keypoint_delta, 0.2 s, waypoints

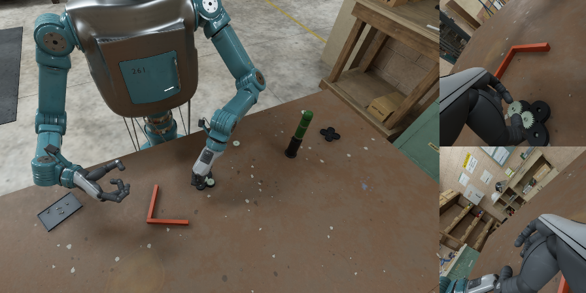R -230 553 322, 90 0 43, 42 17 -89, 25, tips 17 19 107, 16 75 107, 6 44 74. L -37 707 407, 0 100 1, 50 -1 87, 12, tips 17 -29 106, 17 -66 107, 6 -44 65. Base. Camera 744, 2 79 61, 100 -3 0

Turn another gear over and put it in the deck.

R500500500502501496498499504t500502500i500500500m500500499 L487516518485499493496499513t500496499i501504498m500500500 B500501500
